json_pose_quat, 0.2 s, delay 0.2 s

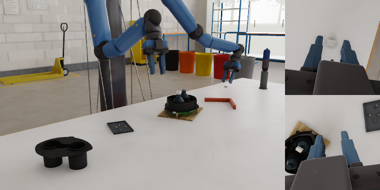R 484 -179 206, 35 -19 -92, -35 -93 6, 32. L 331 553 41, 7 -57 -82, -99 -13 0, 36. Base. Camera 1272 -910 389, -75 62 -25, 64 77 -1
{"right": {"position": [0.484, -0.179, 0.206], "rotation": [0.066, 0.964, -0.170, 0.191], "gripper": 0.032}, "left": {"position": [0.331, 0.553, 0.041], "rotation": [0.200, 0.716, -0.630, 0.225], "gripper": 0.036}, "base": [0.000, 0.000, 0.000]}

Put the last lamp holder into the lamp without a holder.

{"right": {"rotation": [0.068, 0.964, -0.172, 0.190]}, "left": {"position": [0.331, 0.550, 0.032], "rotation": [0.199, 0.716, -0.630, 0.225]}}
